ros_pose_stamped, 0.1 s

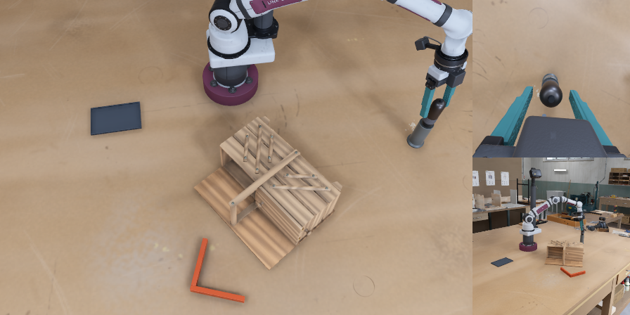R 275 498 161, 20 8 -98, 36 -93 0, 60. Camera 879 -82 1090, -49 5 -87, 13 99 -1
pose: {position: {x: 0.2752, y: 0.4980, z: 0.1612}, orientation: {x: -0.977, y: -0.184, z: -0.106, w: 0.021}}
gripper: {position: 0.0597}

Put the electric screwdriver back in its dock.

pose: {position: {x: 0.2708, y: 0.4962, z: 0.1838}, orientation: {x: -0.977, y: -0.184, z: -0.106, w: 0.020}}
